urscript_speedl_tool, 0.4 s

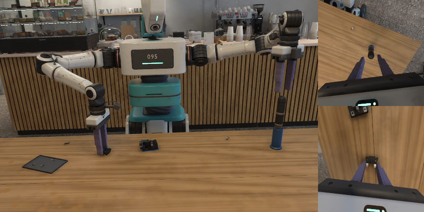R -266 535 1006, 0 100 0, -23 0 -97, 38. L 483 288 1001, -1 100 0, 88 1 48, 50. Base. Camera 552, -1 33 95, 100 4 0

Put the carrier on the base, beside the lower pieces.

speedl(in_tool([0.002, 0.000, -0.015, 0.00, 0.00, 0.00]), a=5) # right
rq_move(191) # right
speedl(in_tool([0.006, -0.019, -0.017, 0.01, 0.05, -0.02]), a=5) # left
rq_move(146) # left
set_base([0.000, 0.000, 0.000])
